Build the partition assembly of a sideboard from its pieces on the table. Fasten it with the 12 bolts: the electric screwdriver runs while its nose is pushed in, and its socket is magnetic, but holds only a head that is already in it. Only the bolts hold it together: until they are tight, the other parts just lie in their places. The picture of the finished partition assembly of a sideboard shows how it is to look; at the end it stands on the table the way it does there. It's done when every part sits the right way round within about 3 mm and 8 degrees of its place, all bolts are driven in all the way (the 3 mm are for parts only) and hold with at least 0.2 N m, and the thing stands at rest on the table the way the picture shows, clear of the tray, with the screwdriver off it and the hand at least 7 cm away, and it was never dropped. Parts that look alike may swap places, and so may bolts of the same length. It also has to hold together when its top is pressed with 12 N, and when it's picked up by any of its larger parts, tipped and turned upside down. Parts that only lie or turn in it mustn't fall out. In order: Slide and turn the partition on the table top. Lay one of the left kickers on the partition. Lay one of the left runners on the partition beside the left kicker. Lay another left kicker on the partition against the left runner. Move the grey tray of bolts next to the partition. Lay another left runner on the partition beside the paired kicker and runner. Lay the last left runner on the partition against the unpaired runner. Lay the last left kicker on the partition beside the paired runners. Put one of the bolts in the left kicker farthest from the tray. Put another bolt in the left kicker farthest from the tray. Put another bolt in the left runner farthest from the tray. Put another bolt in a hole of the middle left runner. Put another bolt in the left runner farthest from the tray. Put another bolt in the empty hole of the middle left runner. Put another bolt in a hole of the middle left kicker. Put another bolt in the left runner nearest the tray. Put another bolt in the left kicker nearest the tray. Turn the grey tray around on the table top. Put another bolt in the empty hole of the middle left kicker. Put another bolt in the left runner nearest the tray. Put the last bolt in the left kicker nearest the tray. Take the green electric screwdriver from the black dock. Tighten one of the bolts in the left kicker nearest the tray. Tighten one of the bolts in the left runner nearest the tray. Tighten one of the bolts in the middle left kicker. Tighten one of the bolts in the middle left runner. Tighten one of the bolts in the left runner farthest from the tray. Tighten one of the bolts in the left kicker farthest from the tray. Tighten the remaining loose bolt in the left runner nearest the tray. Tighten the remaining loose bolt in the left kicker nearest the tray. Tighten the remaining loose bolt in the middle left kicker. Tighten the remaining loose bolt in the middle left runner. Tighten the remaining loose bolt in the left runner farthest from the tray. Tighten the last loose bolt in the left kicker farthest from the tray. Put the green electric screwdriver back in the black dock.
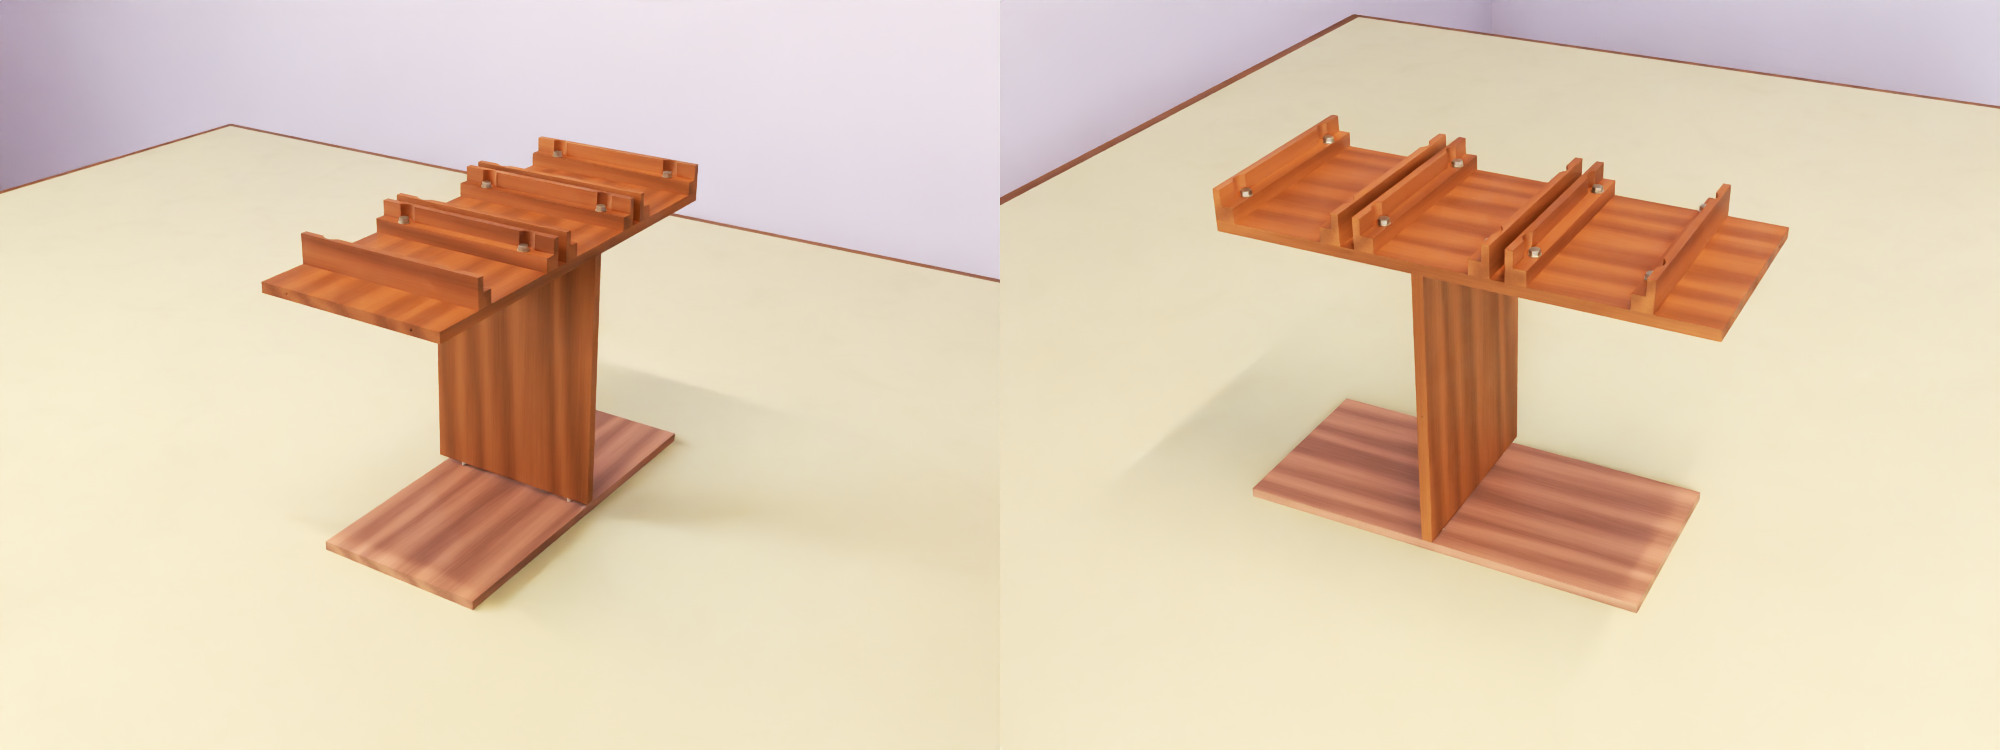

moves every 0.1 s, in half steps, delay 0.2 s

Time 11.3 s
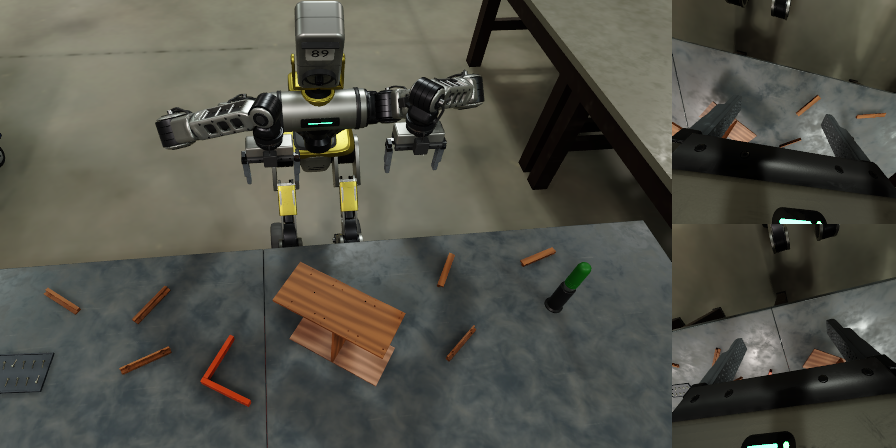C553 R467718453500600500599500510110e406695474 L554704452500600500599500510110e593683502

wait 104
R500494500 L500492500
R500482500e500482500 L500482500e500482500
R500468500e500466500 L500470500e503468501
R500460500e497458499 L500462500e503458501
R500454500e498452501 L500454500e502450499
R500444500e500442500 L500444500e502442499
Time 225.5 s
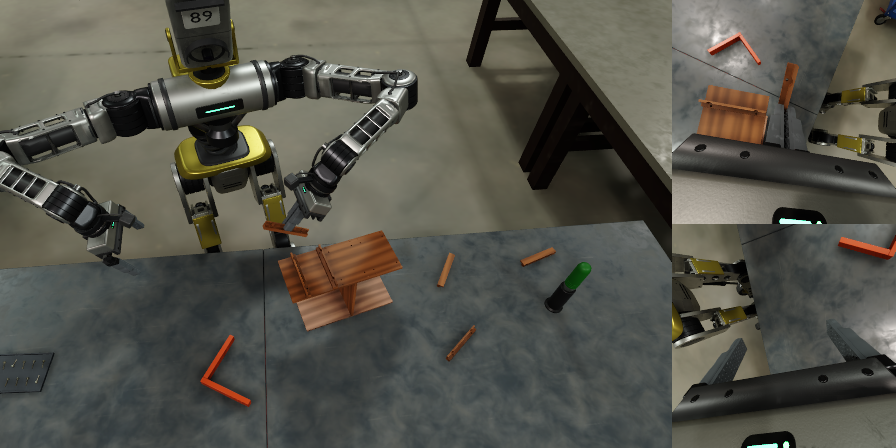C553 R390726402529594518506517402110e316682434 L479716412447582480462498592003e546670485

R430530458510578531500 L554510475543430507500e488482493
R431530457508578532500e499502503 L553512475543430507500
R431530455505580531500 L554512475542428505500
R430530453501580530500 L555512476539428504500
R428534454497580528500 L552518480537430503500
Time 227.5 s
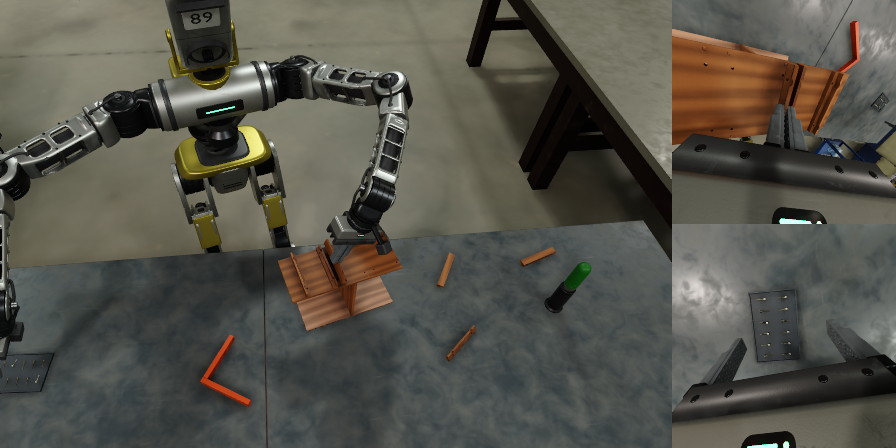C553 R314761355461592499488496599110e324688424 L507730400461591486415459468003e540667477

hold
R497502499500500500500
R500500500500500500500
R500500500
hold
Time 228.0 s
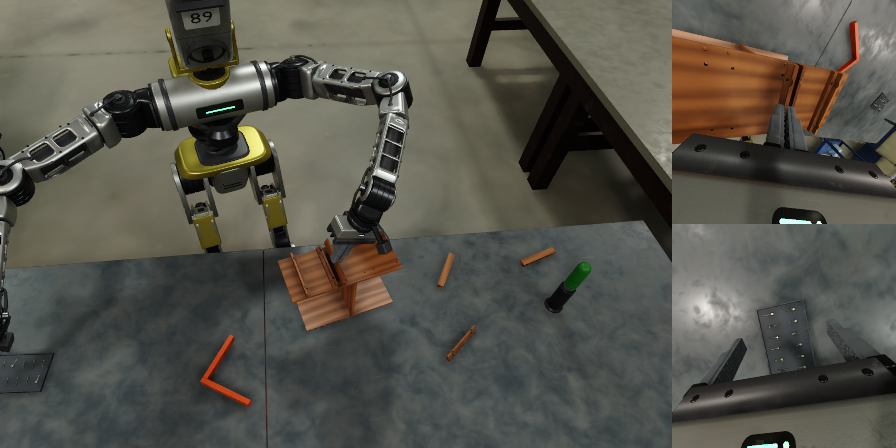C553 R309763352459591499496500600110e327690422 L507729400461591486415459468003e540667477

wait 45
L500502500
L498508501
L497512499
L499514498
L500512500
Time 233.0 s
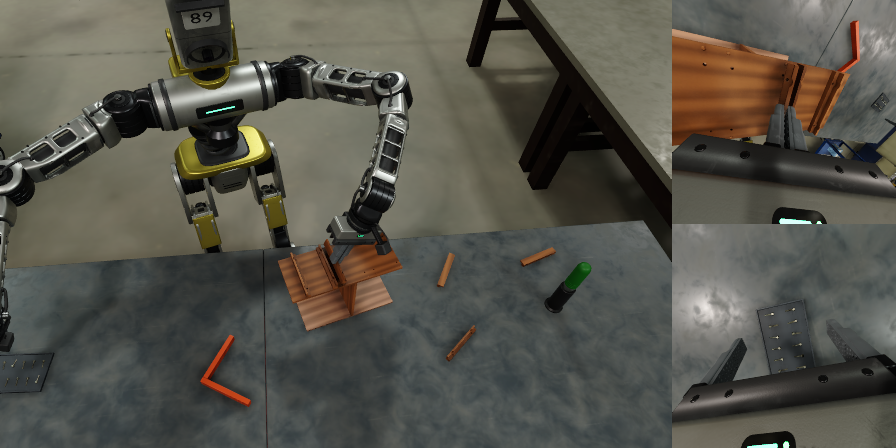C553 R309763352459591498496500600110e327690422 L506730400461591486415459468003e540667477

L500510500
L500506500
L500506500500500500500
hold
hold
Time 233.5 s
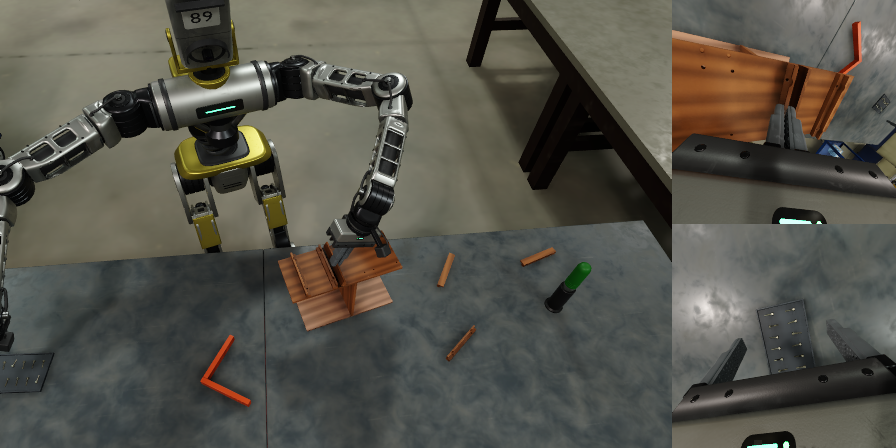C553 R309762352459591498496500600110e327690422 L507733399462591486415459468003e540668477

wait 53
R502506499
R504518498
R506536495
R508558494
R510566498
R506558499
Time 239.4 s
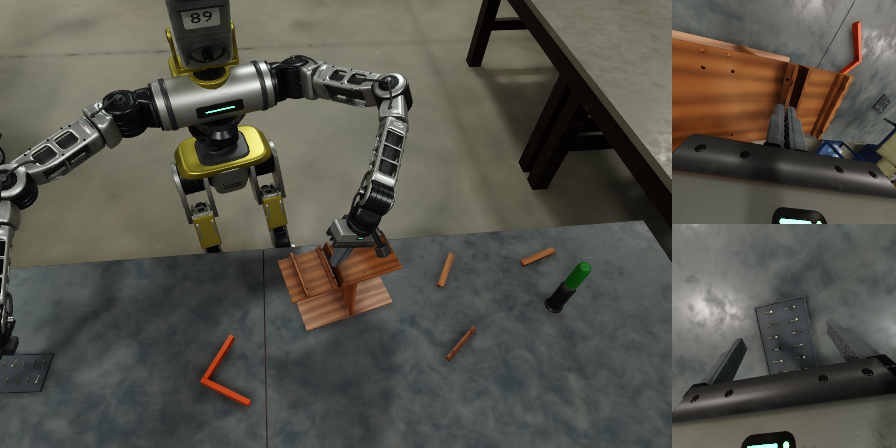C553 R310768352459591498496500600110e328692421 L507733399461591486415459468003e540668477

R504544498
R500532500
R500520500
R500512500
R499506498
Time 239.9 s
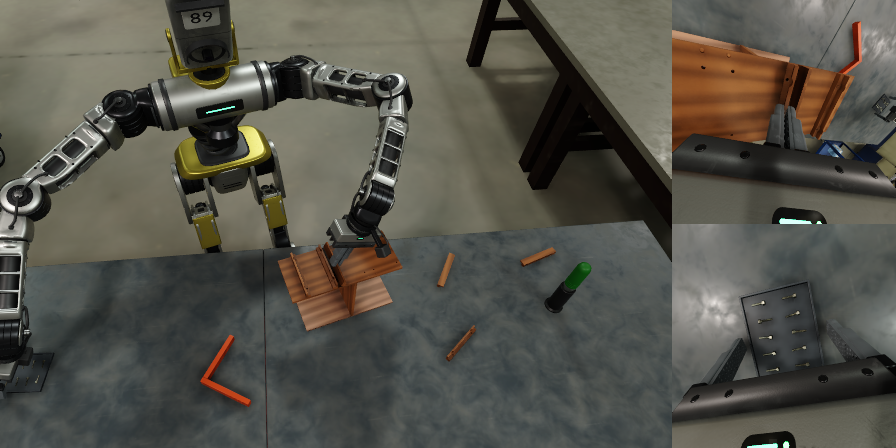C553 R311781352459591498496500600110e334699417 L507733399461591486415459468003e540668477

hold
hold
R499506498500500500460
R499506498500500500460
R500506500500500500460
R500506500500500500490
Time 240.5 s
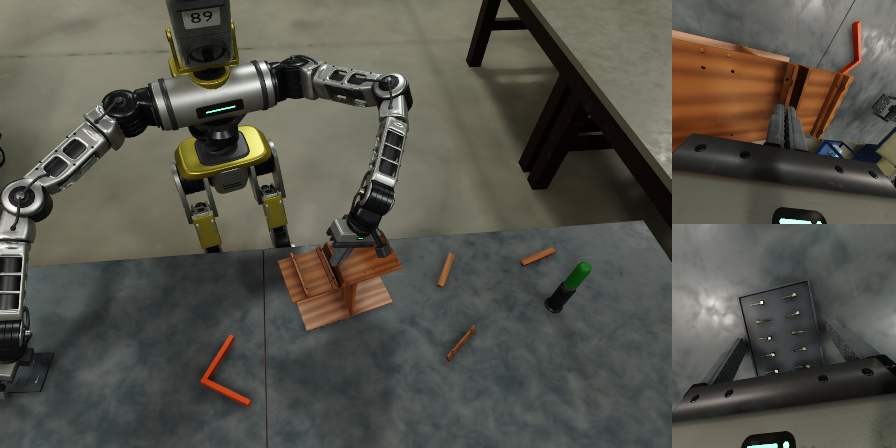C553 R311782352459591498496500600105e334700417 L507733399461591486415459468003e540668477

R500506500500500500490
R500506500500500500490
hold
hold
hold
hold
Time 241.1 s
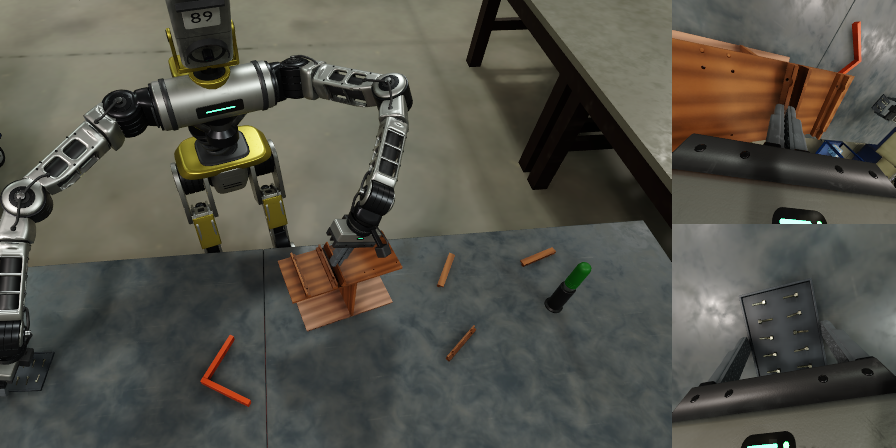C553 R311782352459591498496500600096e334700417 L507733399461591486415459468003e540668477

hold
hold
hold
hold
hold
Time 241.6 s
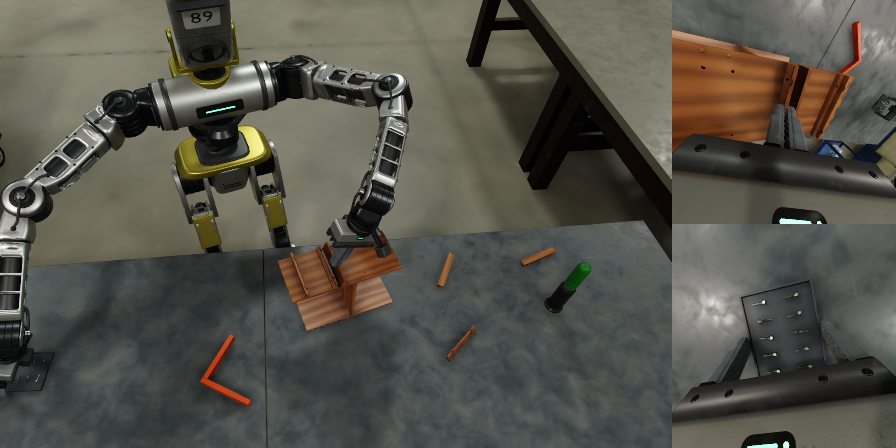C553 R311782352459591498496500600096e334700417 L507733399461591486415459468003e540668477

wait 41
R500504500 L500504500500500500515
R500502500 L499502498500500500507
R500496500
R500490500 L503498501
R502482499 L504490503
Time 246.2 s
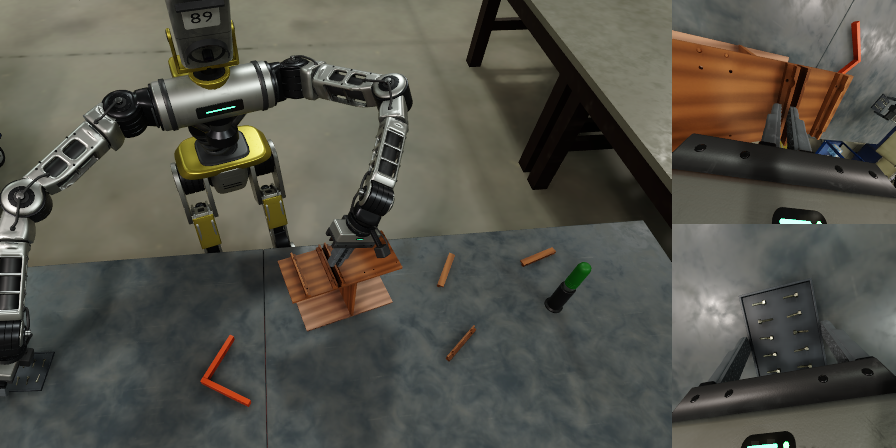C553 R311782352459591498496500600096e334700417 L506733399461591486415459468010e540668477

R503472501 L505482506
R509468505 L507474510498500496500
R519464507500496500500 L510466517497500495500
R532468512501492497500 L517462527496498491500
R543474517501490497500 L525462539493496486500
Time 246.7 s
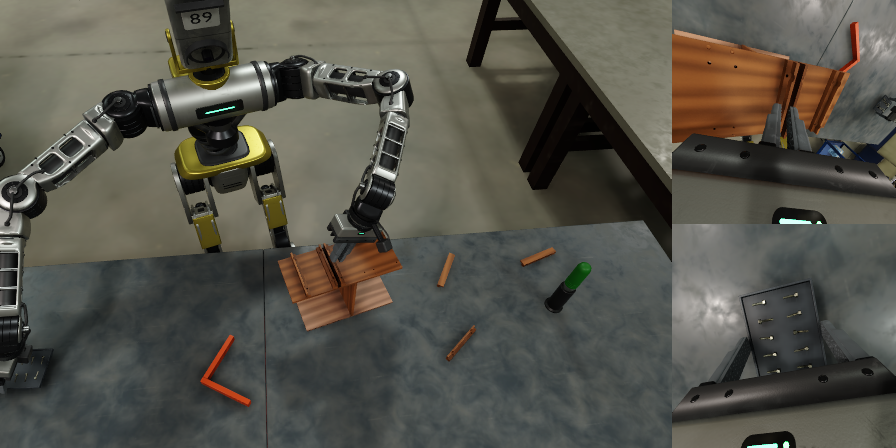C553 R312777352459591498495500600096e332697418 L507728401463592485414460469010e541667479

R555482523501488497500 L532464554491496480500
R566490529501484497500 L538466568488494475500
R575496533501480497500e487486510 L544470579486494471540
R580498535501480497500 L544474581486494469500e521498596
R583500536503480496500e495494503 L544476579486494469500
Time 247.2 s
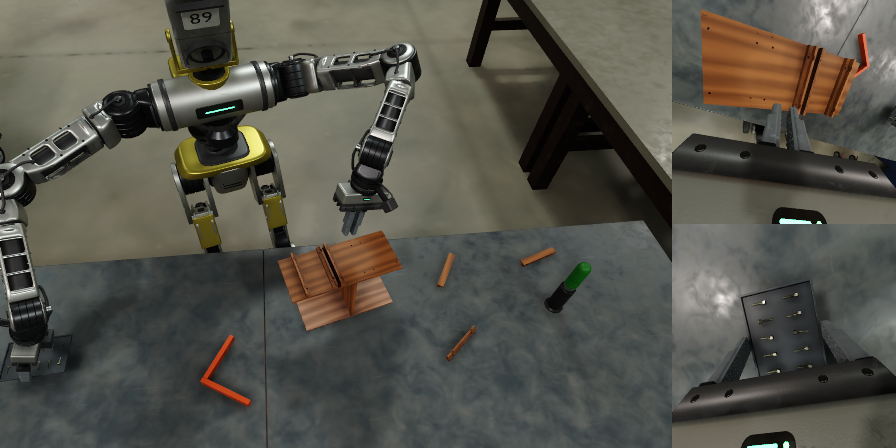C553 R327774358462592494483499598096e326693423 L516718415481595475409473468010e546659494

R583498536503480496500 L540478576488494470500e517536585
R584490534500480496500 L536476567489494472500
R585494535501478497500 L531482556492494477500
R584496534501478497500 L522488543495496485500
R581496533501480497500 L515494528498498490500
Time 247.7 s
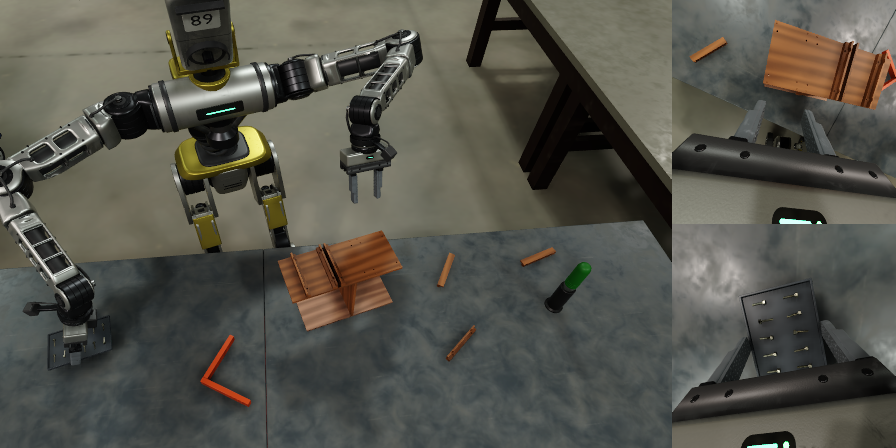C553 R349774368466593488464499593096e325691423 L526712434508592463407494465050e551664519

R578494534501480497500 L508496516499498494500
R576492540501478497500e519498484 L503498507
R578490539499478498500 L501500502500500500540
R581492537500480500500 L501502502500500500540
R587494535500480500500 L500502500500500500540
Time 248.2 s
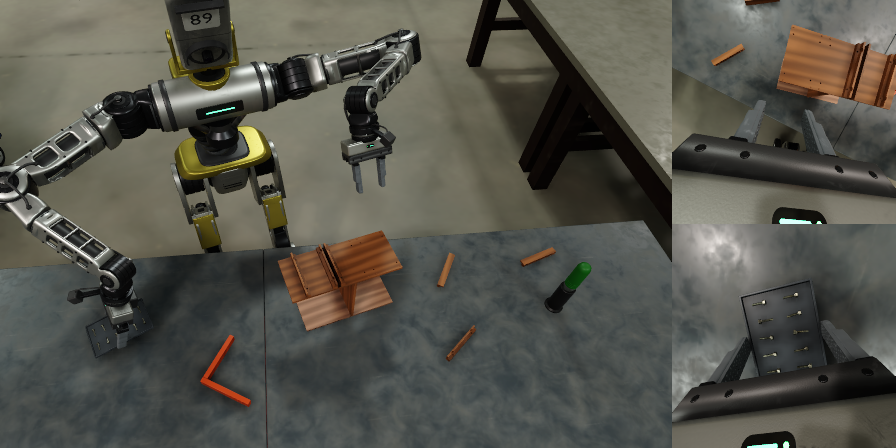C553 R371774377471594482445499584096e329692420 L529710440516591461407500463051e552667526

R586494533499478498500e546504470 L500500500500500500520
R582494534499478498500
R581492537500478500500
R582494539500480500500e559506470
R585496540499480498500
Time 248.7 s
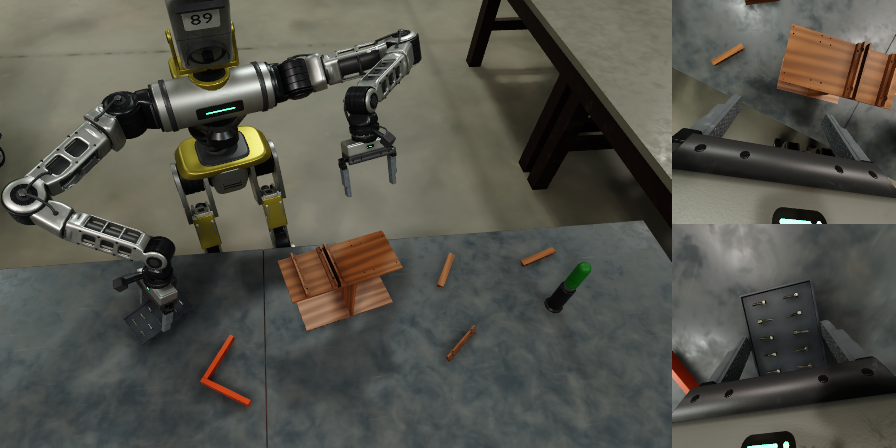C553 R394773386476594476430500571096e340694412 L529710440516591461407500463110e552667526

R584494538498478501500
R582492534498478501500
R578494534498480501500
R579494536497480499500e572506489
R580494538497478499500
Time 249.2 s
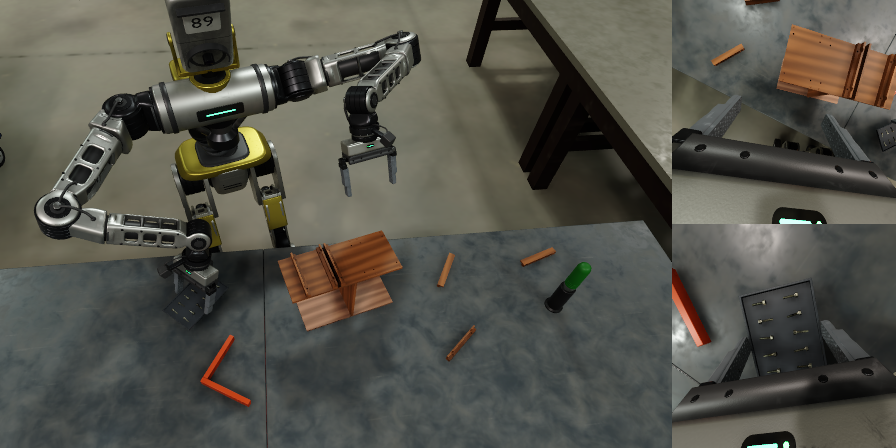C553 R416773396480593470417500556096e358697405 L529710440516591461407500463110e552668526

R581494537498478501500
R582496539496480502500
R583494536496480502500e586504504
R576496535498480501500
R565502531498482501500
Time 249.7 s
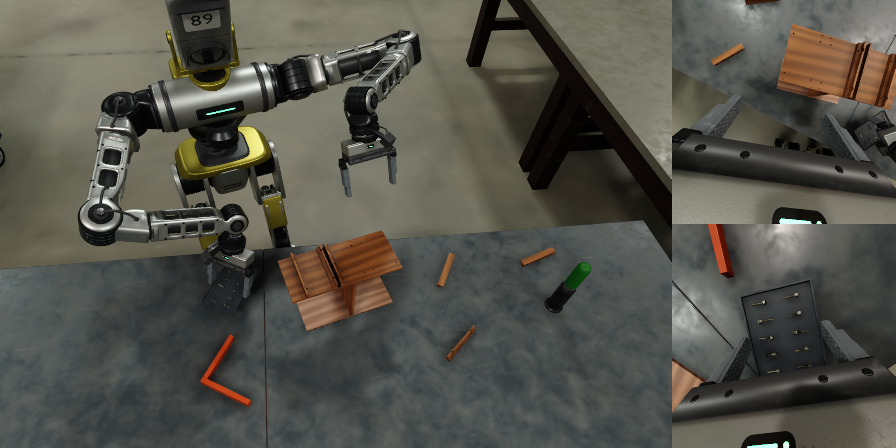C553 R439773406486592464408501538096e379700403 L529711440516591461407500463110e552667526

R554508526498486501500
R542512518498490501500
R528516513498494501500
R518518509
R509518505499498498500
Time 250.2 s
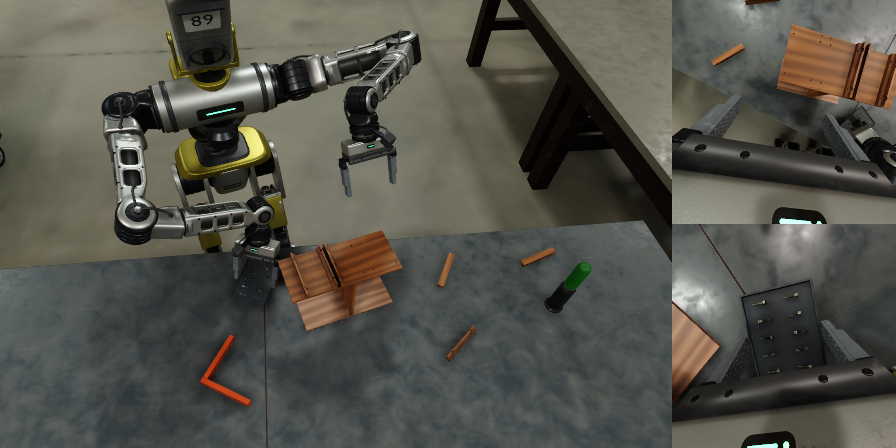C553 R454776413490592461403500526095e396702407 L529710440516591461407500463110e552668526

R501514502
R498510501
R500504500
R501500502
R501498502500500500500
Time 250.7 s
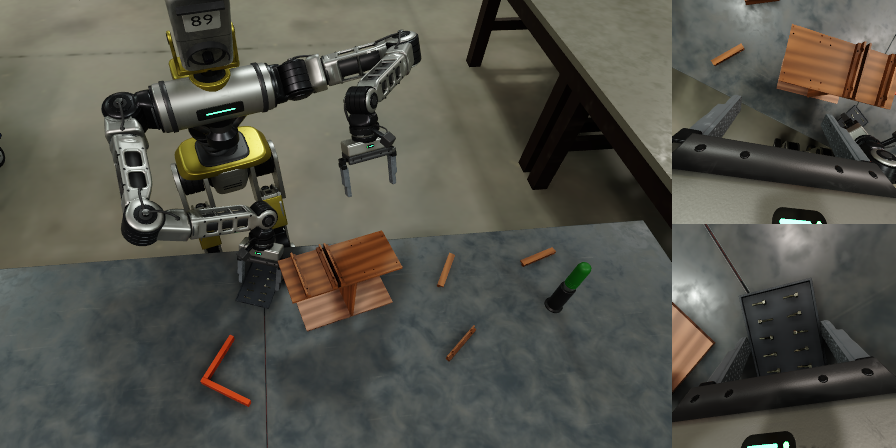C553 R456782413491591461403500524096e399706408 L529710440516591461407500463110e552668526

hold
hold
R500504500500500500514
hold
R496504502
hold
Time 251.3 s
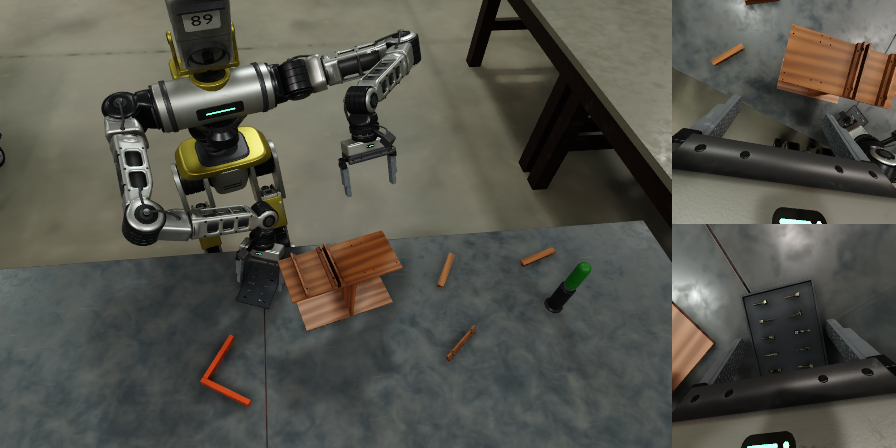C553 R456782413490591460403500524109e399706408 L529710440516591461407500463110e552668526

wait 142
R498502501
R498492501
R496478502
R489456496500498500500e488468488
R480438490500494500500
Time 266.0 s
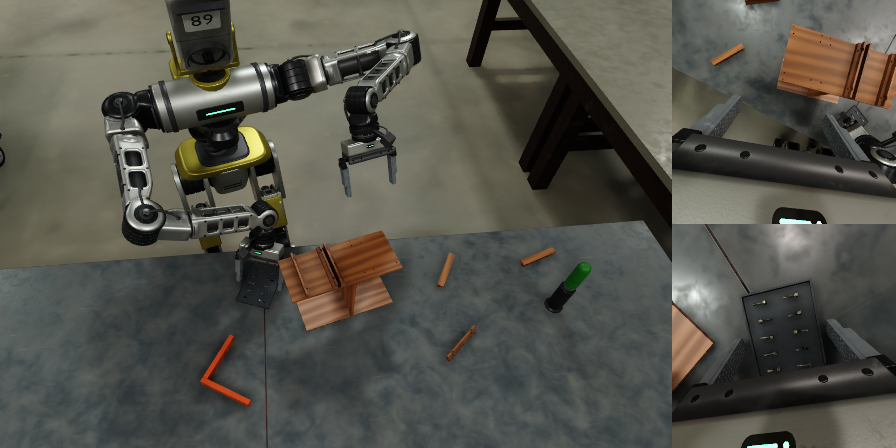C553 R456780413490591461403500524109e399706408 L529710440516591461407500463110e552668526

R467428482500490500500
R454426477500486500500
R441430472500482500500
R434436471503482501460
R432434468503480501460
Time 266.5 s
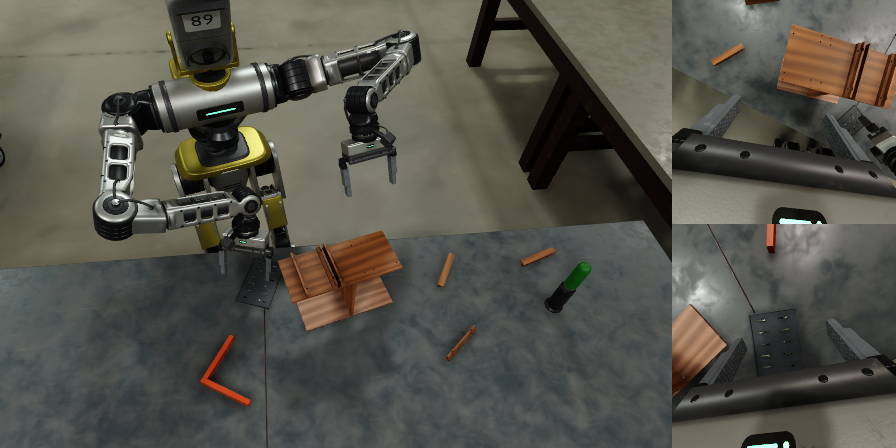C553 R447763409494591460401501515109e389695404 L529710440516591461407500463110e552668526

R432432468500480500460e399446505
R431432470500480500474 Le502500499
R429434471500480500500
R428432469498480501500
R429426467498482501500
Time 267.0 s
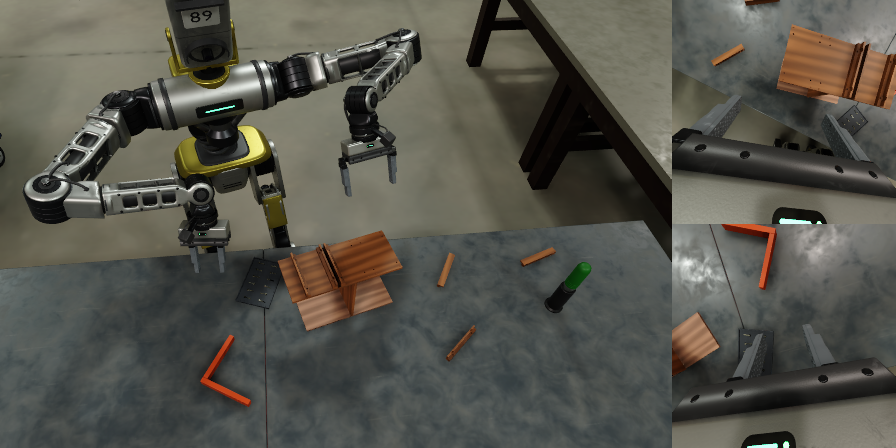C553 R428744401502592460400501496050e361681404 L529711440516591461407500463110e552667526

R430430469499482503500
R433434470498480501500
R435434471498480501500
R435434471498480501500
R441438472498482501500
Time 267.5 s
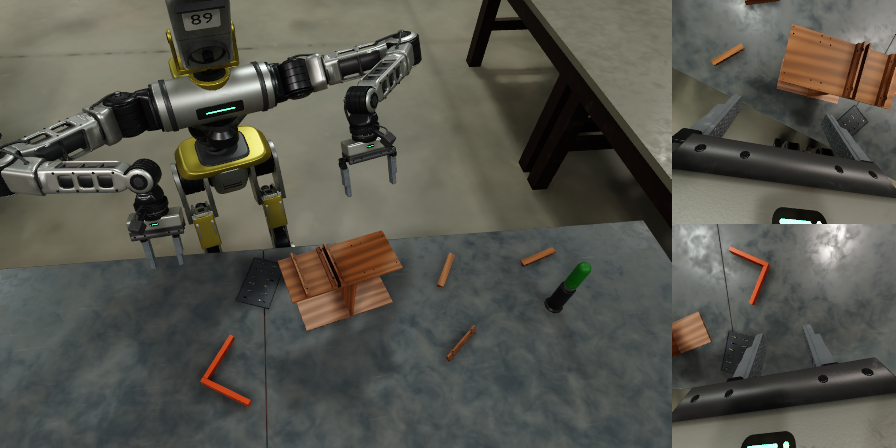C553 R409725393510591460403500477050e333676417 L529710440516591461407500463110e552668526

R451446476498484501500
R467462480498488501500
R478476486500494500500
R489488492500498500500
hold
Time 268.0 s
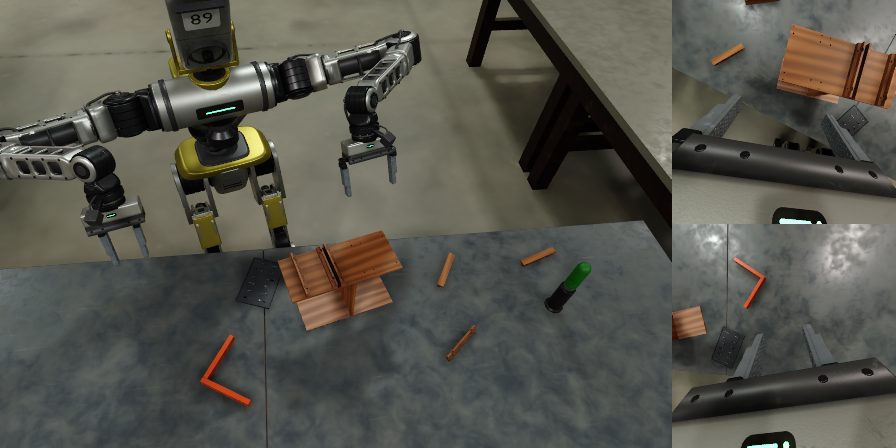C553 R396711387515591461407500464050e320677429 L529710440516591461407500463110e552668526

hold
hold
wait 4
L501500502 B499500503
R508500498500498500500 L506500508500498500500 B496500512
R522500496500494500500 L514500520500496500500 B492500525
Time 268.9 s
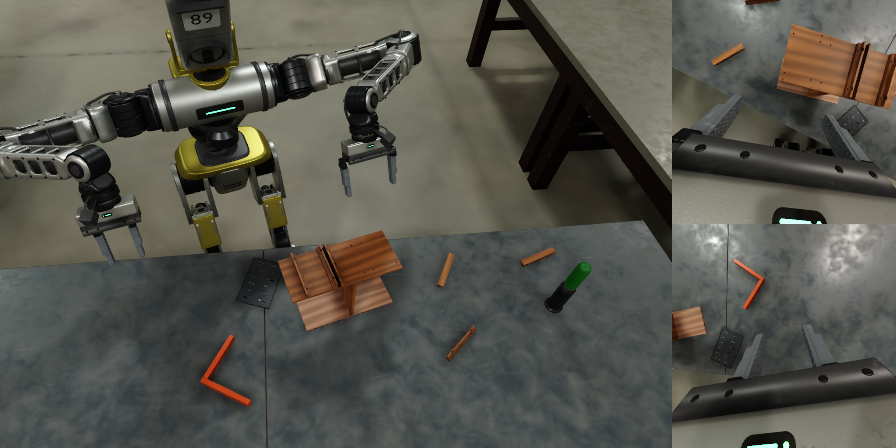C553 R395710386515591461407500463050e320677430 L529710440516591461407500463110e552668526

R538498496500492500500e523482478 L520500533500492500500 B488500537
R545498497500490500500 L520500539500490500500 B485499548
R543500498500490500500 L519498540500490500500 B483499557
R539502499500492500500 L515498537500492500500 B480499565
R536500501498492501500 L512500534500492500500 B478499570
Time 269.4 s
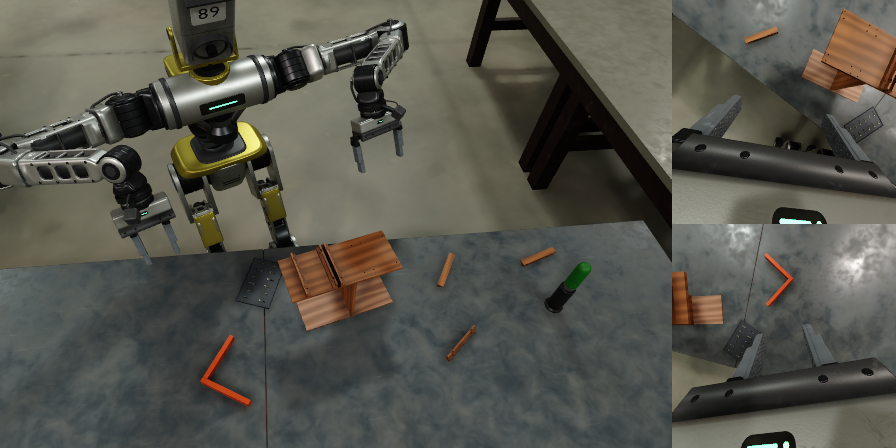C553 R417710388523591465416500445050e332674420 L538710467523591465416500446110e547673550

R529498504497494499500 L509500529500492500500 B477498574
R520498504499496498500 L503500521 B477498576
R512500501502496499500 L501500511500498500500 B477498576
B477498573
R497500499500500500500 L501500497 B479499569
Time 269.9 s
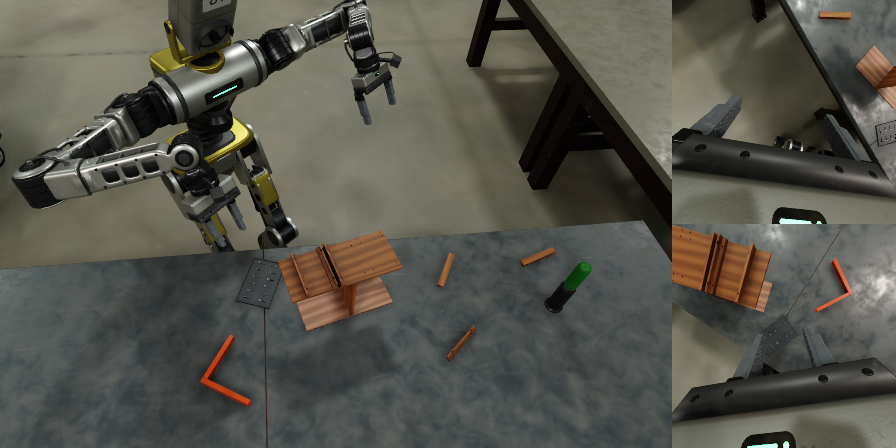C553 R452710404533591474439500421050e361672406 L540710519533591474439500421110e523680598

R487500495500504500500 L499500489502502499500 B481499562
R482500491500506500500 L501502479502504499500 B484499554
R475500485499506498500 L503500470500506500500 B486499544
R469500481499506498500 L505500464500508500500 B490500533
R466500478500508500500 L506500460500508500500 B494500521
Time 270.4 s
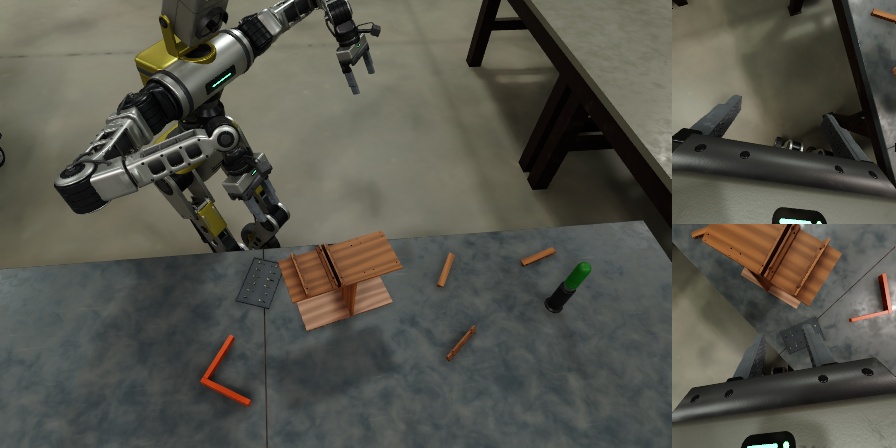C553 R469710421538591482457500410050e381672403 L530710552538591482457500410110e493679628

R463502478501510502500 L507500455501510502500 B497500510
R466502478501510502500 L507500457501510502500 B499500508
R481500487 B500500517
R506500504500498500500 L500500509499498498500 B501500531
R529500520500492500500 L496500533499492498500 B500500544
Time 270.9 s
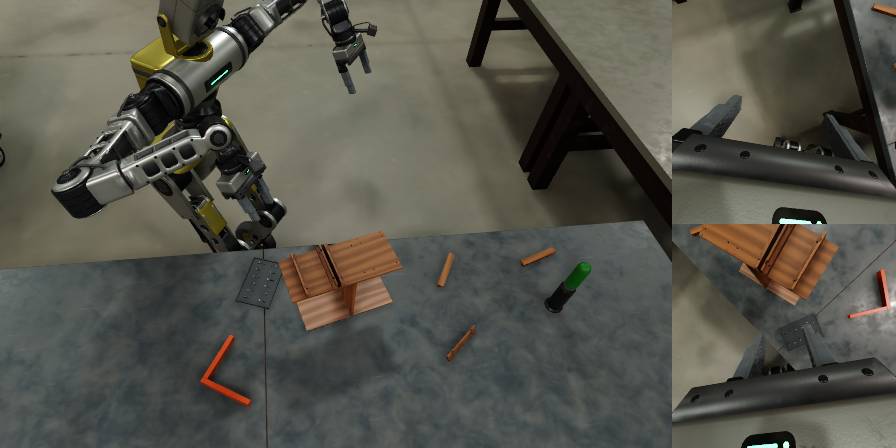C553 R465710421538591482456500410050e379676403 L528710551537591482456500410110e488671630

R539500526500490500500 L492500544500490500500 B500500555
R535500528500490500500 L487500543500490500500 B500500564
R529500524500492500500e534484506 L486500537500492500500 B500500570
R523500520500494500500 L489500527500494500500 B500500573
R514498516499496498500 L491500518500496500500 B500500574
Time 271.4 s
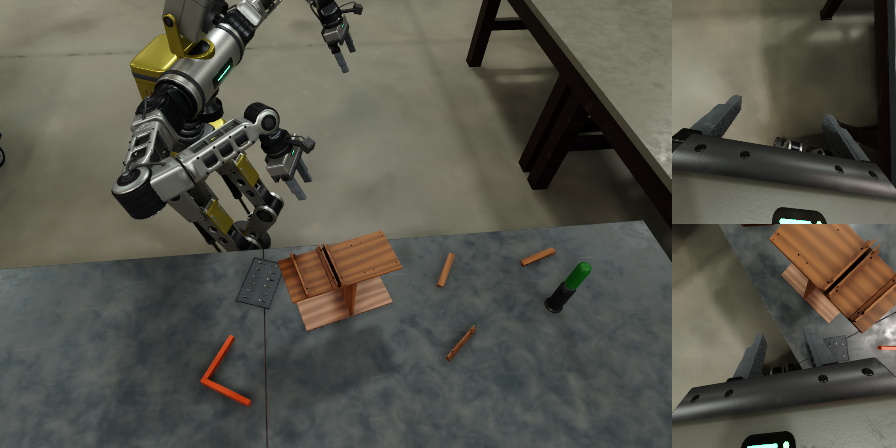C553 R492710442541591493482500402050e409674402 L518710584542591492482500402110e465676647

R506500508 L493500510 B500500572
R500500500 L500500500 B500500567
R494500492 L506500493 B500500560
R489500481500504500500 L513500485501504502500 B500500552
R485500474500508500500 L520500477500506500500 B500500541
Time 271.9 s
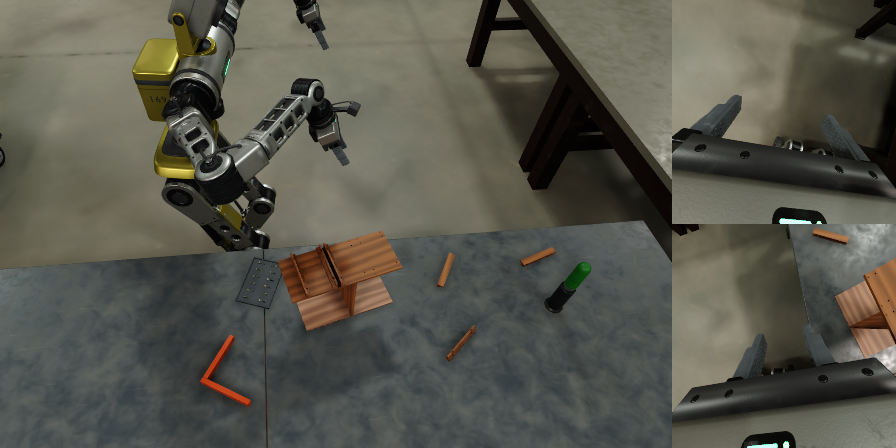C553 R515710472542591505511500401050e447672410 L498710615542591504511500401110e428680660

R484500466500508500500 L527500472500508500500 B500500528
R481500458500510500500 L530500466500510500500 B500500513
R479500455500512500500 L533500462500512500500e535460490 B502500503
R480500461500510500500 L529500467500510500500 B508500499
R488500475500506500500 L521498479500506500500 B517500500
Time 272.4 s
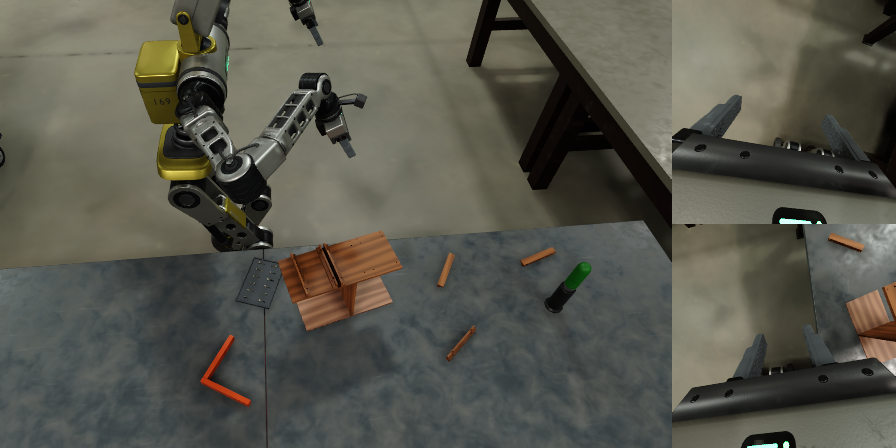C553 R517710475542591506515500401050e457674413 L495710618542591506515500401110e417674661

R497502488 L512502492500504500500 B527500500
R501502497 L506502499 B535500501
B542500501
L502500499 B549500500
R502500499 B555500500
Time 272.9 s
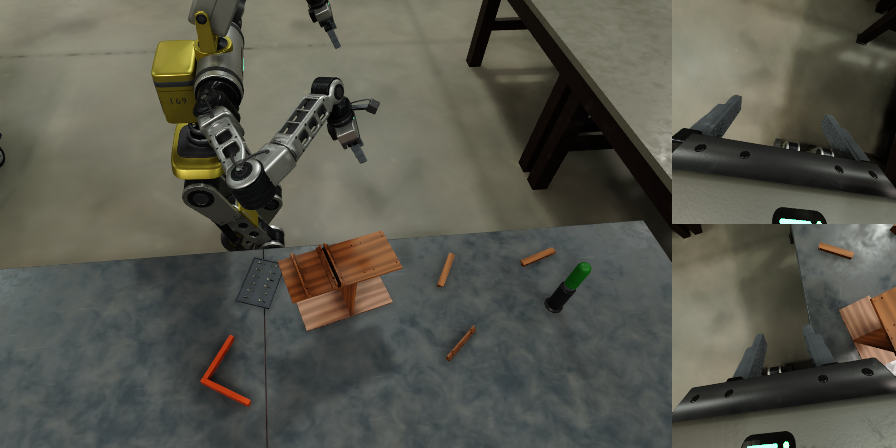C553 R527710472542590504511500401050e462676411 L512710616542591504511500401110e433668661

L504502498 B560500500
B564500501
L500500500 B566500500
B568500500
B569500500
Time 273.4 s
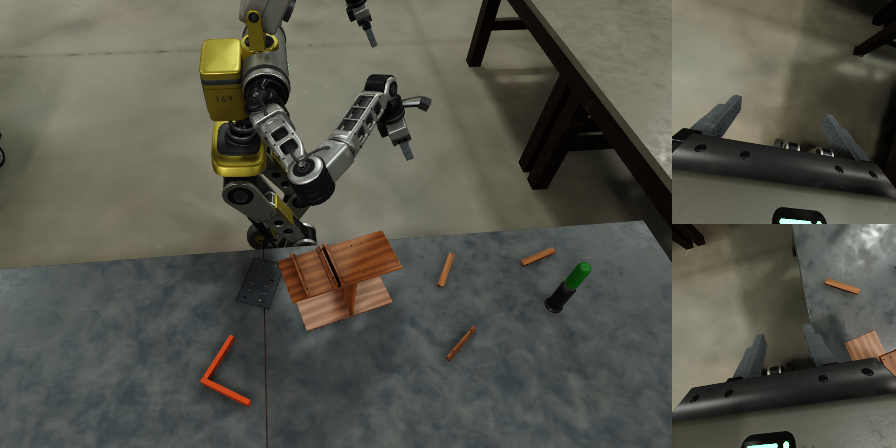C553 R559710475542591504511500401050e493676414 L544710619542591504511500401110e464668664

B569501501
B567501501
B565500500
B561499500
B556500500
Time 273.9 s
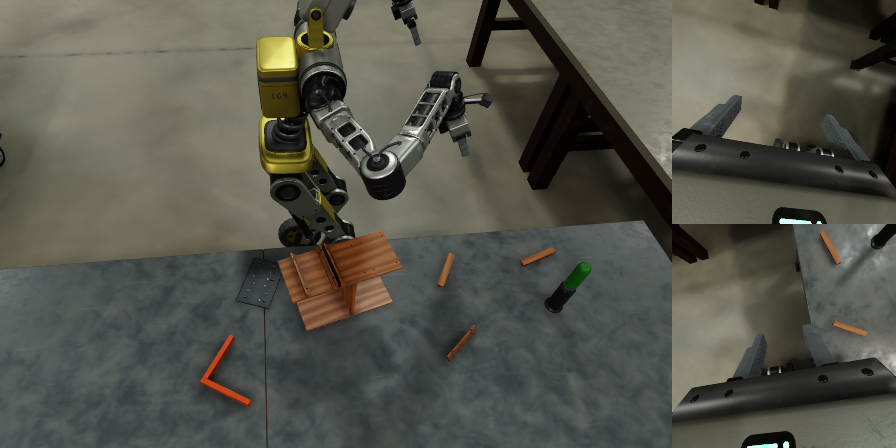C553 R597710480542591504511500401050e531676418 L581710623542591504511500401110e501668668

B551500500
B544500500
B537500501
R497500499 B529500501
B521500500
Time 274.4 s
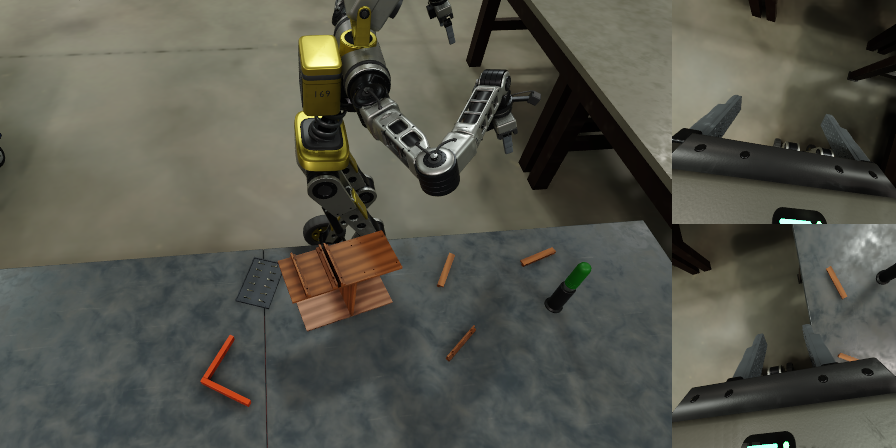C553 R625710483542591504511500401050e560676421 L609710626542591505511500401110e531668671

B512500500
B504500499
R496498495500502500500 L501498497500502500500 B500500494
R492498488500504500500 L507500490500504500500 B500500485
R488500479500506500500 L516500482500506500500 B500500475
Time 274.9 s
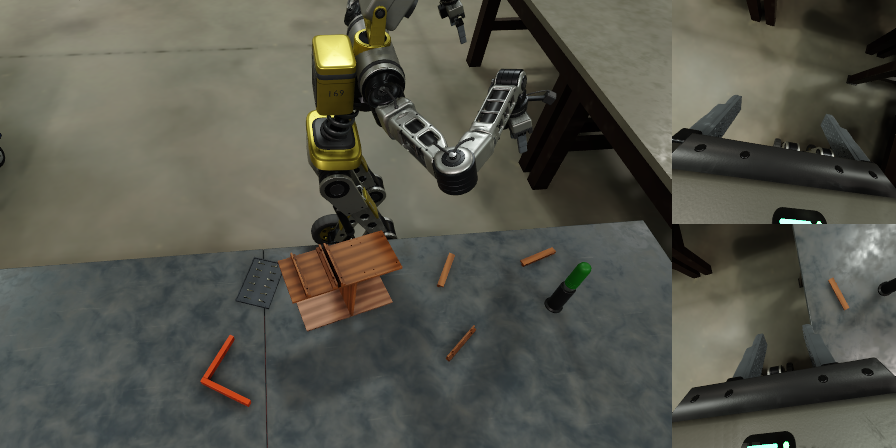C553 R633710483542591504511500401050e570676423 L617710627542591504510500401110e540668672

R485502472500508500500 L520500473500506500500 B500500466
R481500469500508500500 L520500471500508500500 B500500458
R480500472500508500500 L520500471500508500500 B501500450
R480500476500506500500 L518500472500508500500 B501500443
R481500478500506500500 L514500474500506500500e518480483 B500500436
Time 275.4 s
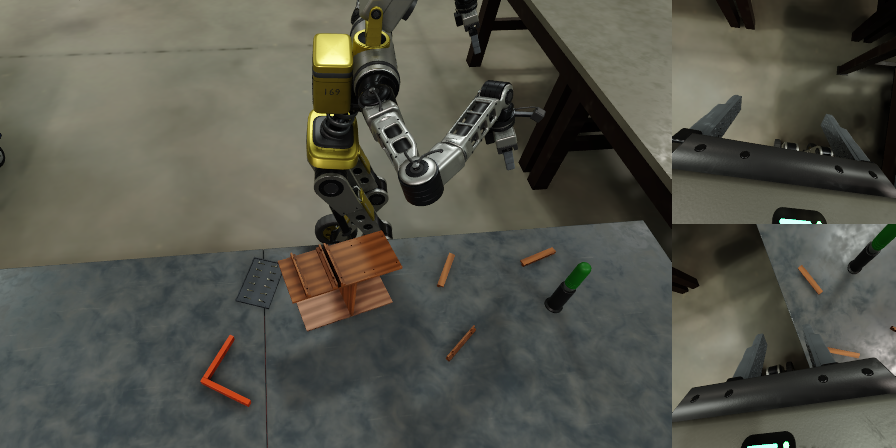C553 R620710464542591496492500400050e552679416 L630710608542591497492500400110e559664667

R479500479500506500500 L511498475499506498500 B500500431
R481500482500506500500 L507498477499506498500 B500500427
R484500490500504500500 L507500481500504500500 B500500424
R488500493500504500500 L506500484500504500500 B500500421
R488500493 L503498488 B500500419
